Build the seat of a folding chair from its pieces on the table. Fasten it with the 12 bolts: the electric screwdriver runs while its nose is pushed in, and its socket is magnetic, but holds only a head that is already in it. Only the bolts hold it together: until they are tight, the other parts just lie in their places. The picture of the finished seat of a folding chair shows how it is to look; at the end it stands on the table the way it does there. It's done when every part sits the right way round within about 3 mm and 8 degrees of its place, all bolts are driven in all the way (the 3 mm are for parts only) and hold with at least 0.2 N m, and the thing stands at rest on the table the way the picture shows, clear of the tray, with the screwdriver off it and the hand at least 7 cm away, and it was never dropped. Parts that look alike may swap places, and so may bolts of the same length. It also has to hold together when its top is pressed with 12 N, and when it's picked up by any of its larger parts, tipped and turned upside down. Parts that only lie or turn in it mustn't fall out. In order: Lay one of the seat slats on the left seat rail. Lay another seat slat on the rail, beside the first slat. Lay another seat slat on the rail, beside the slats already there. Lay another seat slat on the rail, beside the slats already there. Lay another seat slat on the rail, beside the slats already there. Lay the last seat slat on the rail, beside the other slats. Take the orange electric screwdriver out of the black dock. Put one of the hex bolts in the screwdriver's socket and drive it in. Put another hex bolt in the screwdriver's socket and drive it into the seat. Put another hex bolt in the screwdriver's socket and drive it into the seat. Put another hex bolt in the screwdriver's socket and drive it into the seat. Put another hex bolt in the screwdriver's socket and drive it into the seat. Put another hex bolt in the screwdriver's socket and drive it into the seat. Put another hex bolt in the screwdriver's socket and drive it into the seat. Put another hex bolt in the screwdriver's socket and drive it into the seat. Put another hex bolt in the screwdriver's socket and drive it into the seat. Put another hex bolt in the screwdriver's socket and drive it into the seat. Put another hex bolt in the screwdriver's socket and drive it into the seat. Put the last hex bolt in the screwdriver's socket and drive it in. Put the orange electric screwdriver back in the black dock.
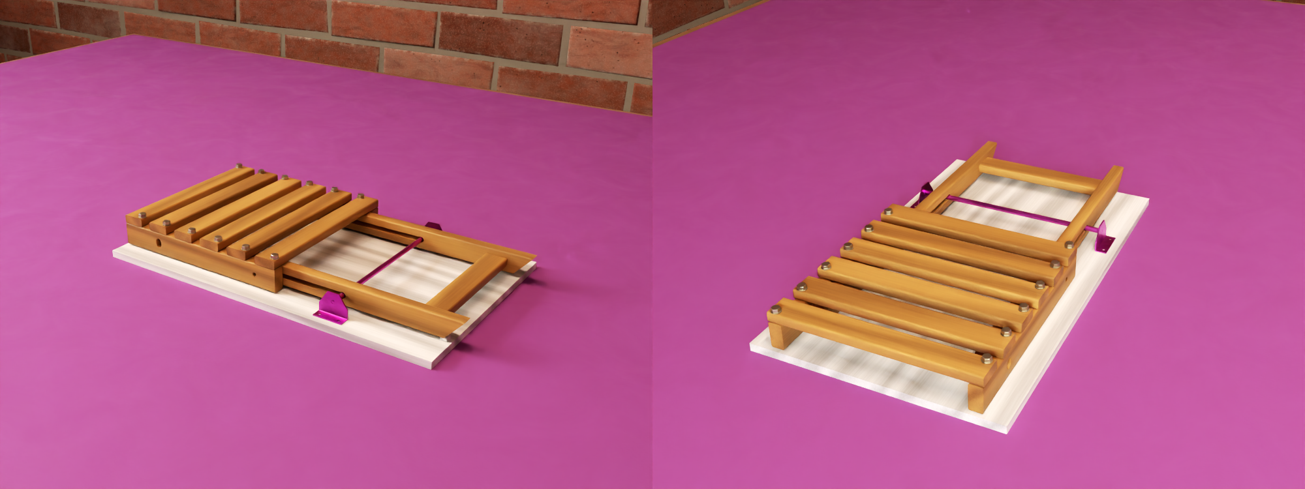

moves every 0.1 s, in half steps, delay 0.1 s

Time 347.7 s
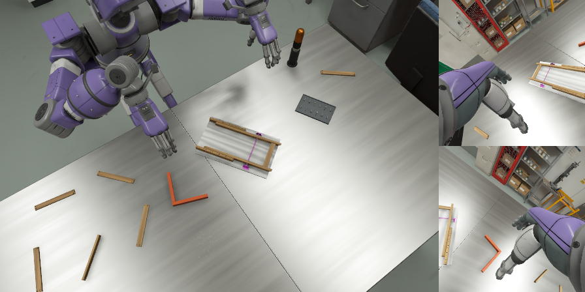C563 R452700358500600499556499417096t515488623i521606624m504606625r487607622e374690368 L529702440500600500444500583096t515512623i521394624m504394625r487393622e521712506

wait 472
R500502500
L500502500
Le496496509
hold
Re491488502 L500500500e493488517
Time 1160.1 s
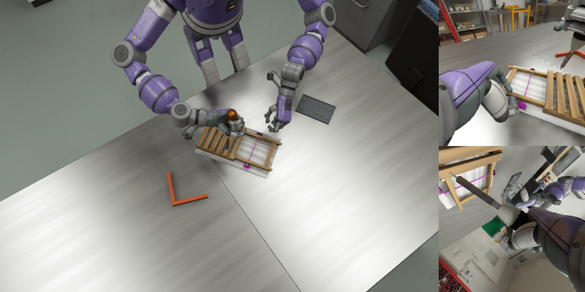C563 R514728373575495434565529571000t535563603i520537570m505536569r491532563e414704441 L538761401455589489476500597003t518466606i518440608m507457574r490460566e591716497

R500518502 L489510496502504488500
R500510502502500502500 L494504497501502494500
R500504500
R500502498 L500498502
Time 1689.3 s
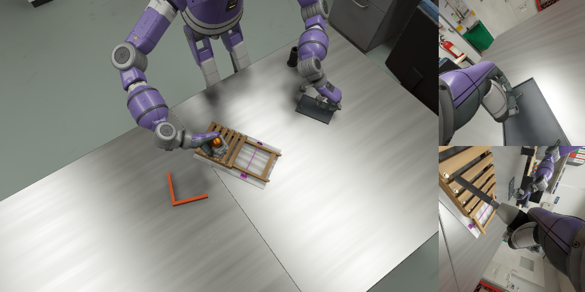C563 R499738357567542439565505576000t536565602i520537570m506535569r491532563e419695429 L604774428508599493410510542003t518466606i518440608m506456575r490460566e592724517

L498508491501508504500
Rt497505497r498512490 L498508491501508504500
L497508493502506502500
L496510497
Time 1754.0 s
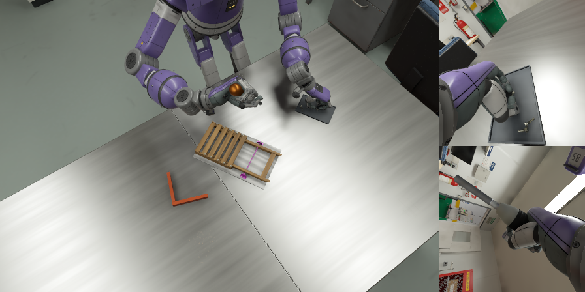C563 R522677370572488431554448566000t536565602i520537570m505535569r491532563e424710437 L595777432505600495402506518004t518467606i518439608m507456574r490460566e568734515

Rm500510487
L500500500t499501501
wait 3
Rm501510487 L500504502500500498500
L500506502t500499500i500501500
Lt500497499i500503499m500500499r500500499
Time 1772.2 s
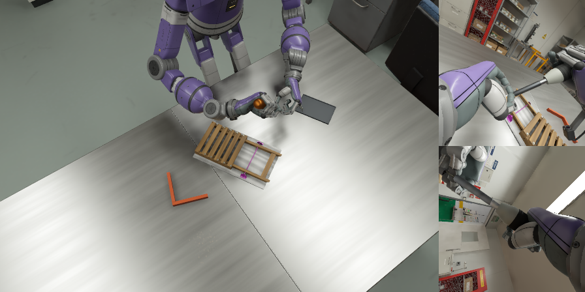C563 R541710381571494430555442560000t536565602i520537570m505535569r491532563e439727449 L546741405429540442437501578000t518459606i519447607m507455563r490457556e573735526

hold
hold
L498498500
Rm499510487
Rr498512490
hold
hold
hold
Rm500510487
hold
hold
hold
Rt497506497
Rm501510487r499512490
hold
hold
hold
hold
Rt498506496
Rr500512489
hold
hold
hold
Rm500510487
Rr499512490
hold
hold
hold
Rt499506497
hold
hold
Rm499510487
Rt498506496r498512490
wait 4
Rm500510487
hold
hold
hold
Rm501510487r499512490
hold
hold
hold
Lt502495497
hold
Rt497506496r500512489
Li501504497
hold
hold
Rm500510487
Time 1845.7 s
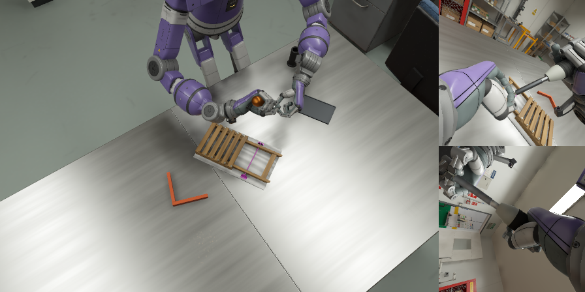C563 R540706383577484438546448572000t536565602i520537570m506535570r491532564e441725445 L545740405415540466458488590000t518459605i519447607m507455563r490457556e593722516

R506494511485476491500m499510487
R505494507
R504498501502502502500
R501504494511516506500t498506496
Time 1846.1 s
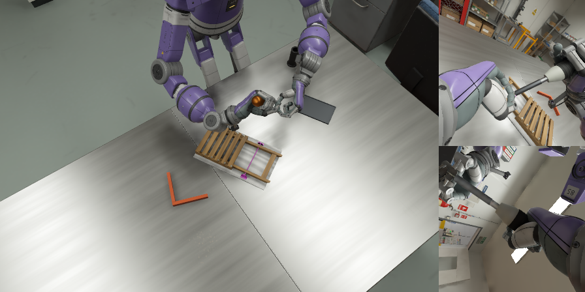C563 R542705385583475450534452581000t536565602i520537570m505535570r491532564e444725442 L545740405415540466458488590000t518459605i519447607m507455563r490457556e593722516

R496508491516524511500
R494510491516526511500
R495506493511520508500
R498502500504506501500
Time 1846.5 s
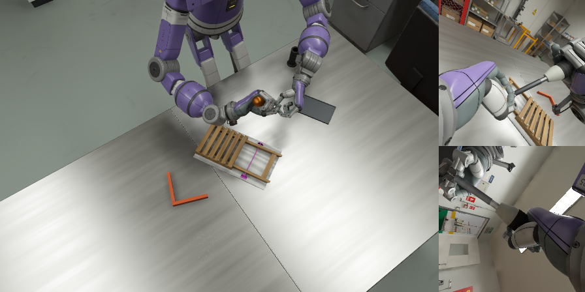C563 R540707382576486436549447570000t536565602i520537570m505535570r491532564e439726447 L545740405415540466458488590000t518459605i519447607m507455563r490457556e593722516

R503496505495488495500 Li501504498
R505494507489482492500m500510486
Ri501509485
hold
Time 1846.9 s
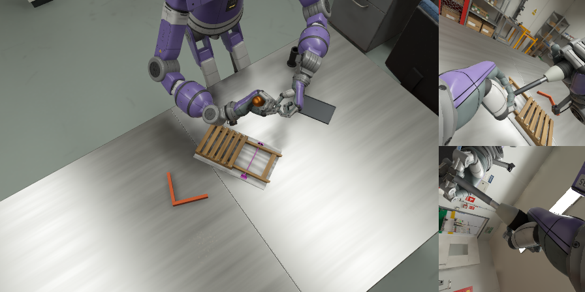C563 R541706383579481442542449575000t536565602i520537570m505535570r491532564e441725445 L545740405415540466458488590000t518459605i519447607m507455563r490457556e593722516

hold
hold
Re497496495
Rt498505497
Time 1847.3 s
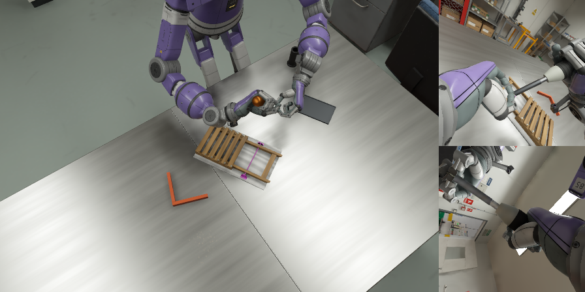C563 R541706384579481442542449575000t536565602i520537570m505535570r491532564e441725444 L545740405415540466458488590000t518459605i519447607m507455563r490457556e593722516

Rm501510487
hold
hold
hold
hold
hold
hold
Rm500510486
Ri502508485
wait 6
Rr499512489
hold
Rm499510487
hold
hold
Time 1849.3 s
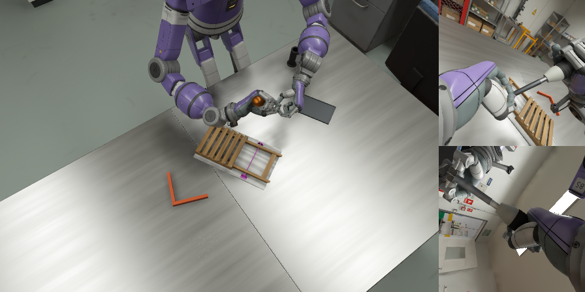C563 R541706384579481442542449575000t536565603i520537570m506535570r491532564e441725444 L545740405415540466458488590000t518459605i519447607m507455563r490457556e593722516

hold
hold
hold
hold
Rm500510487r499512490
hold
hold
hold
hold
hold
hold
Rm501510486
hold
hold
hold
hold
hold
hold
Rt499505498m500510487
hold
hold
hold
Rt498505496
hold
hold
Rt498505497m499510487
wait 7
Rm500510486 Lt502494496
hold
hold
hold
hold
hold
hold
Rm501510487 Lt501494496
Li500503499
hold
hold
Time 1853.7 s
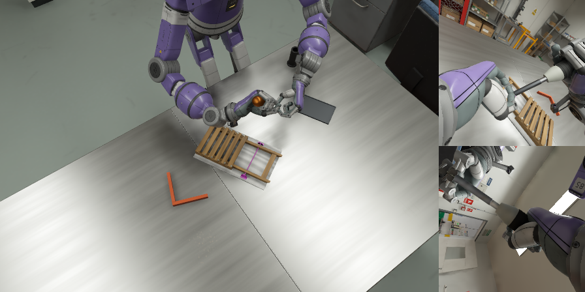C563 R541706384579481442542449575000t536565602i520537570m505535570r491532564e441725444 L545740405415540466458488590000t518459605i519447607m507455563r490457556e593722516

hold
hold
hold
Rm500510487
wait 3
Ri501509485
Rm499510486
hold
L498502500t501495497
Lt500498499i500501500
Lt500501500i500499500
L502500502
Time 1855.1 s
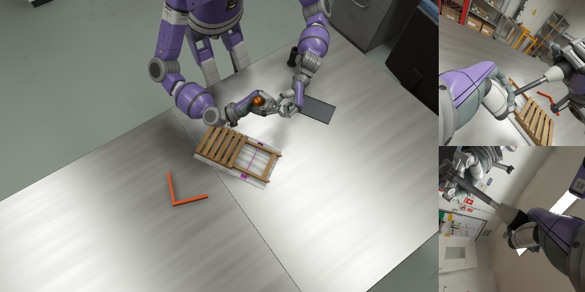C563 R541707384579481442542449575000t536565602i520537570m505535570r491532564e441725444 L545740405415540466458489590000t518459606i519446607m507455563r490457556e593722516

Rt498505497 L504498503
R498494498m500510487 L509496504t500501500
R494490497 L513494505t500502500i500499500
R481486492497500504500 L511496508501502496500t500504500i499495500
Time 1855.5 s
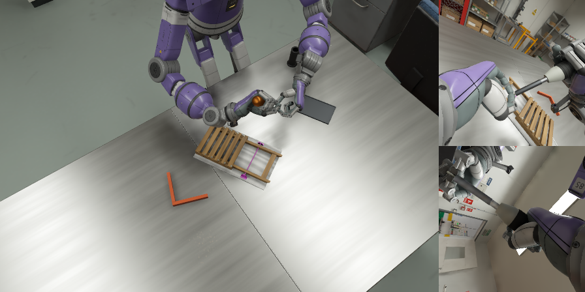C563 R541706383579480442542449575000t536565602i520537570m505535570r491532564e441725444 L546740405415540466458488590000t518461605i519445607m507455563r490457556e594722517

R467486490492502509500 L500500508502504490500t500505500m500501505r500501504
R445492488486506518500 L481506505503506482500m500501506r500501505
R427498486479508526500 L462514499505508474500t500502501m500500506r500501505
R409506487473510534500 L445520498506510471500t499501501i500499500m499500506r500501505
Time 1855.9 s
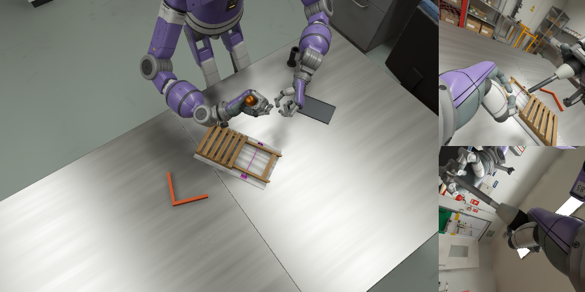C563 R530704381579484441550462578000t536565602i520537570m505535570r491532564e430718443 L543741406419551470461491592002t518465606i518440608m507456568r490458561e593722516

R396514488468510539500 L436524496506510467500m500501504r500501505
R394526490466510540500m501510487 L431528497506512467500m500501504
R396534488464512540500 L432532495506512467500m500500502
R399544487466512538500i502508485 L436538496508510469500e463506458
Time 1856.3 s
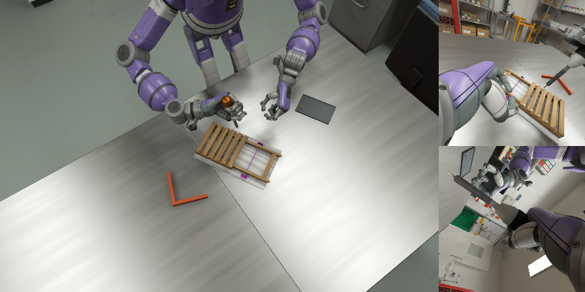C563 R508710379578491438562496578000t536565602i520537570m506535570r491532564e412705447 L530748406431569479467496594003t517466606i518440608m507457574r490459566e586724508

R405548488471510537500 L438540496506510469500
R420552491476510532500 L440542495506510469500
R434554492479508525500 L439542490506510469500
R456552494487506516500 L445536492505508472500
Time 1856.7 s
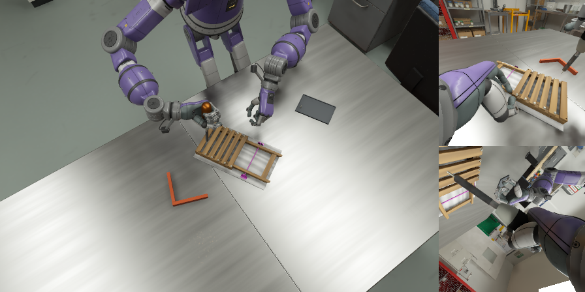C563 R491720377575496434564525572000t536565602i520537570m506535570r491532564e405699453 L518757405447584486473498596003t517466606i518439608m506456574r490459566e577725500

R476546496494502509500m500510486 L452530495504508478500
R492534499 L466522498503506484500
R498522500 L478516498502504488500
R500512502 L488508498
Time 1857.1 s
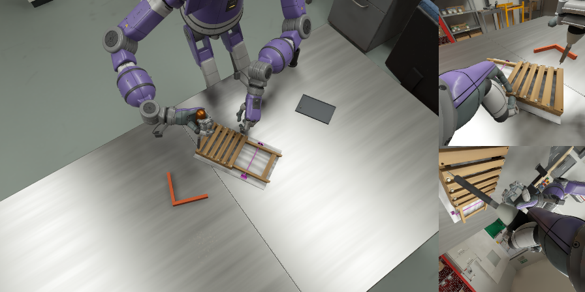C563 R488728376575496434564529571000t536565602i520537570m506535570r491532564e406701454 L511762404457590490477500597003t517466606i518439608m506456574r490459566e570725495

R500506502m499510487 L496502499500500498500
R500502502502502502500
hold
R502500500
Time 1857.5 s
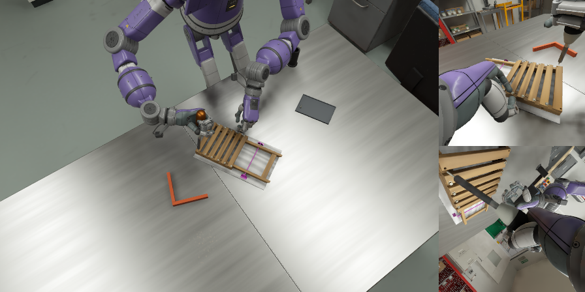C563 R488729377574497433564529571000t536565602i520537570m505535570r491532564e406701455 L511763404458590491477500597003t517466606i518439608m506456574r490459566e569725494

hold
R500500500t498506497
Rr498512490
hold
hold
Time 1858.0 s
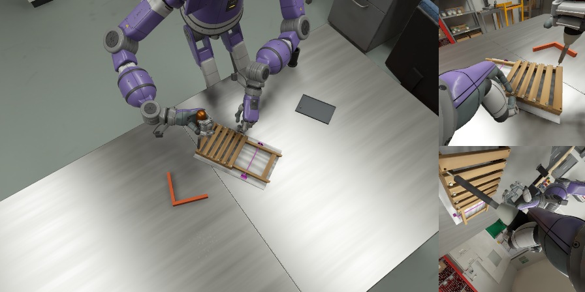C563 R488729377574497433564529571000t536565602i520537570m505535570r490532564e406701455 L511763404458590491477500597003t517466606i518439608m506456574r490459566e569725494

Rm500510486
Rr499512490
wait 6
Rm501510487
hold
Rr499512490
hold
R502502500
R504506501500500502500t498506496
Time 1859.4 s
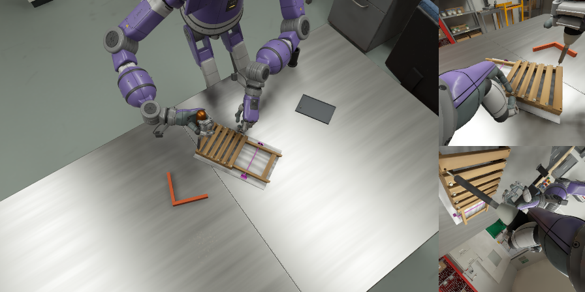C563 R488729377574497433564529571000t536565602i520537570m506535570r491532564e406702455 L511763404458590491477500597003t517466606i518439608m506456574r490459566e569725494

R504510499m500510486
R500508498
R500506500
hold
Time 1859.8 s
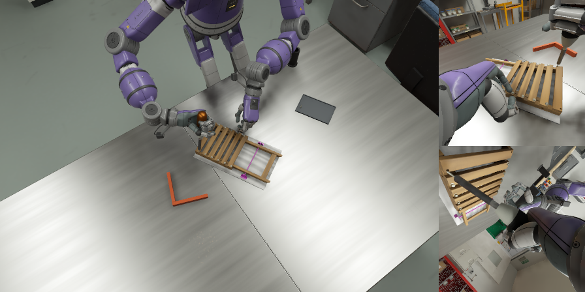C563 R489731376574497433564530570000t536565602i520537570m506535570r491532564e407702455 L511763404458590491477500597003t517466606i518439608m506456574r490459566e569725494

R502502502m499510487
R500502502
R500502502
R498500500502500498500
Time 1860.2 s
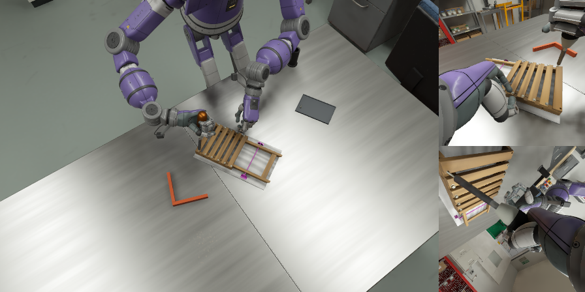C563 R489731377574497433564530570000t536565602i520537570m505535570r491532564e406702455 L511763404458590491477500597003t517466606i518439608m506456574r490459566e569725494

R494498489511500494500
R490496478518500491500
R487496471522500490500
R485498471523500488500
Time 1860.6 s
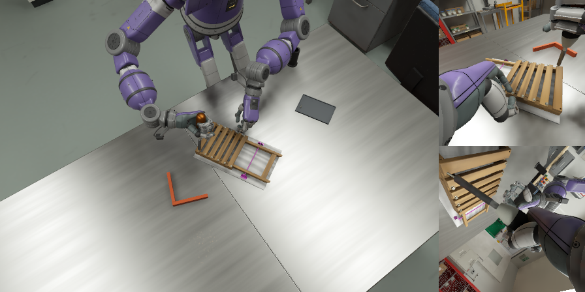C563 R487731374574499433565521573000t536565602i520537570m505535570r491532564e408703452 L511763404458590491477500597003t517466606i518439608m506456574r490459566e569725494

R485500471522500490500m500510486
R487502473520500492500
R491502482513500494500
R497502493
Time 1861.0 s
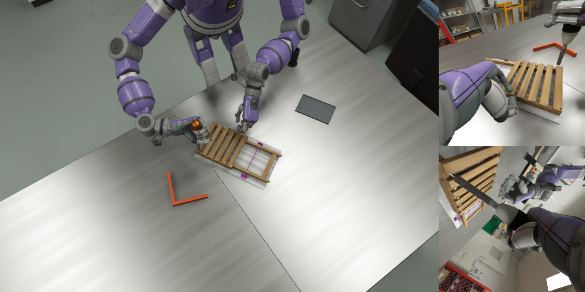C563 R485732368575503434566506575000t536565602i520537570m505535570r491532564e411704447 L511763404458590491477500597003t517466606i518439608m506456574r490459566e569725494

R500502500
R502502500
R502502500
R500502502
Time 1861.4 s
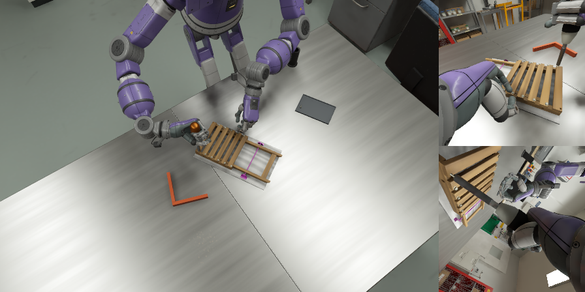C563 R485732368575504434566505575000t536565602i520537570m505535570r491532564e412704447 L511763404458590491477500597003t517466606i518439608m506456574r490459566e569725494

R500502502m501510487
R500502500
Rt498505496
hold
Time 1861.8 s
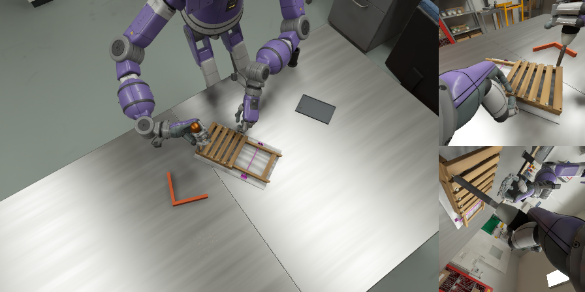C563 R484733368575504434566505575000t536565602i520537570m506535570r491532564e412704447 L511763404458590491477500597003t517466606i518439608m506456574r490459566e569725494

hold
hold
Rm500510486
hold
Rt498505498
hold
hold
Rt498505497
hold
Rm499510487
hold
hold
hold
hold
hold
hold
Rm500510486
hold
hold
hold
Ri501509485
hold
Rm501510487
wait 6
Rm500510486
hold
hold
hold
Ri502508485r500512489
hold
hold
hold
hold
Rr499512490
hold
R500502500m499510487
R500504500
R500506500498500498500
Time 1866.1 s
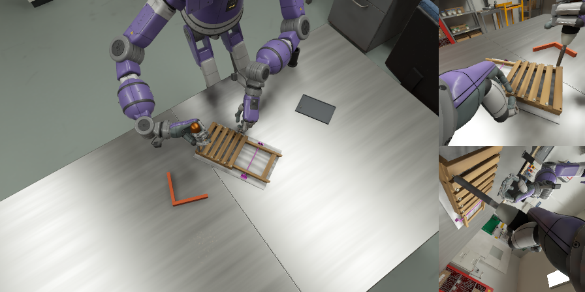C563 R484733368575504434566505575000t536565602i520537570m505535570r491532564e412704447 L511763404458590491477500597003t517466606i518439608m506456574r490459566e569725494

R500508500r498512490
hold
R500506500
R500506500496500497500
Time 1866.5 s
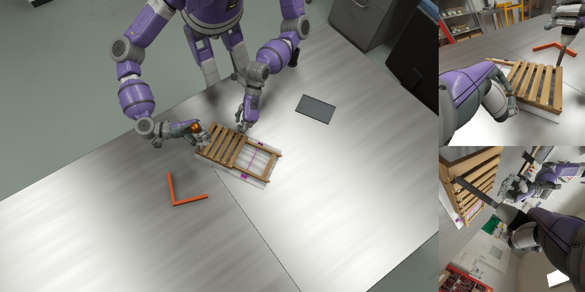C563 R484733368575504434566505575000t536565602i520537570m505535570r491532564e412705447 L511763404458590491477500597003t517466606i518439608m506456574r490459566e569725494

Rm500510486
R500506500
hold
Rr499512489
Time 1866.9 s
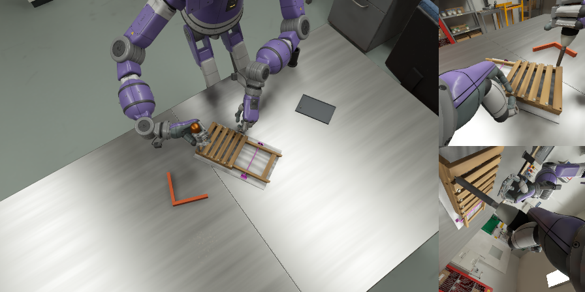C563 R484734368575503434566505575000t536565602i520537570m505535570r491532564e412705447 L511763405458590491477500597003t517466606i518439608m506456574r490459566e569725494

R500506500m501510487
hold
R500506500
hold
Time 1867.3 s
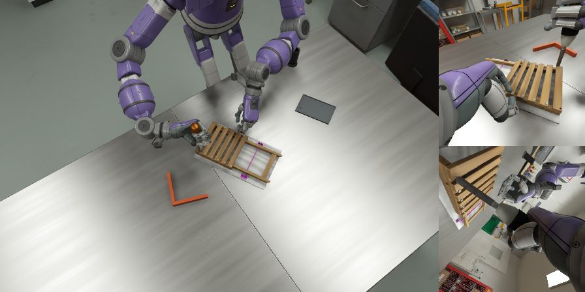C563 R484734368575503434566505575000t536565602i520537570m506535570r491532563e412705447 L511763405458590491477500597003t517466606i518439608m506456574r490459566e569725494

R500508500
hold
R500506500t499506496
hold
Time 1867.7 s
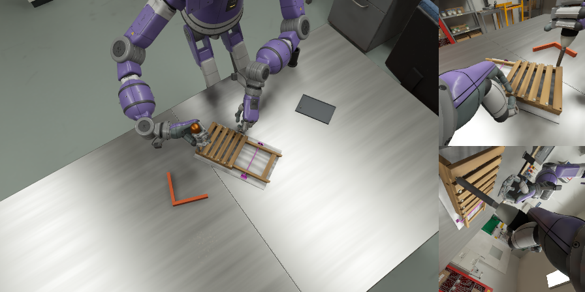C563 R484734368575503434566505575000t536565602i520537570m506535570r491532563e412705447 L511763405458590491477500597003t517466606i518439608m506456574r490459566e569725494

R500506500
Rr500512490
Rm500510486
Rt498505497
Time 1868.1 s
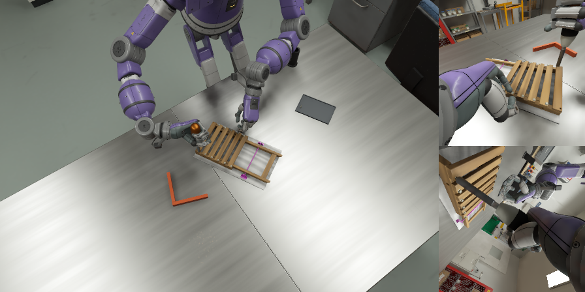C563 R484734368575503434566505575000t536565602i520537570m506535570r491532564e412705447 L511763405458590491477500597003t517466606i518439608m506456574r490459566e569725494

R500508500
hold
hold
hold
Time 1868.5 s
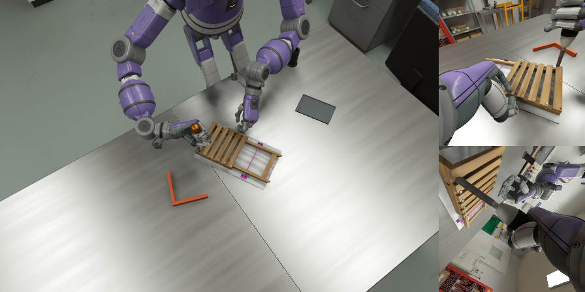C563 R484734368575503434566505575000t536565602i520537570m506535570r491532564e412705447 L511763405458590491477500597003t517466606i518439608m506456574r490459566e569725494

Rr499512489
hold
hold
hold
